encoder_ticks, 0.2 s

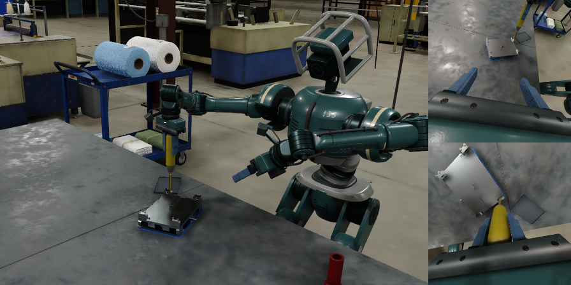R joints 73 67 -53 101 -93 112 30, 433 -383 222, 0 0 -100, 1 -100 0, 34. L joints -64 142 65 88 155 -51 -63, 513 48 296, 1 -78 -63, -100 -2 0, 90. Torso joints 334. Base. Camera 1440 791 816, -68 -65 -34, -70 72 3
2875,2810,1443,3192,987,3317,2391,34,1325,3666,2787,3048,3816,1463,1326,90,334,0,0,2048

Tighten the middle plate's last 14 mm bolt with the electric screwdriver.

2909,2801,1417,3182,995,3321,2396,0,1320,3664,2785,3051,3814,1468,1322,90,339,0,0,2048
